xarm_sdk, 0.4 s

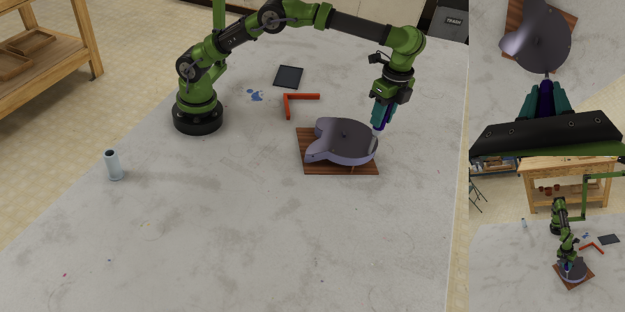R 552 21 193, 1 0 -100, 54 84 0, 28. Camera 542 -841 811, -31 64 -70, 90 44 1
arm.set_servo_cartesian([552.2, 21.2, 193.4, 179.9, 0.7, 147.1])
arm.set_gripper_position(250)

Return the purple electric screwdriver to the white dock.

arm.set_servo_cartesian([544.7, 16.9, 192.3, 176.1, 2.9, 147.0])
arm.set_gripper_position(0)
